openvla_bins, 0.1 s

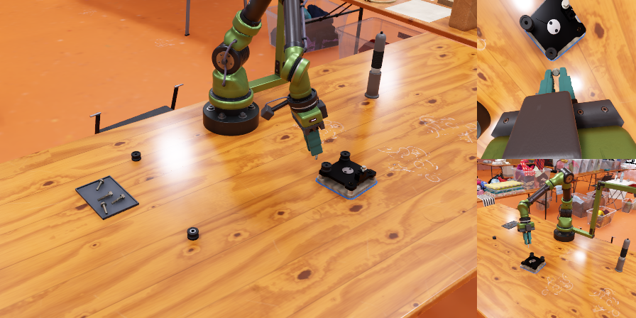R 185 -28 1349, 27 78 57, 24 51 -82, 14. Camera 815, 1 -84 -54

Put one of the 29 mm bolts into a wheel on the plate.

133 129 133 129 131 125 0
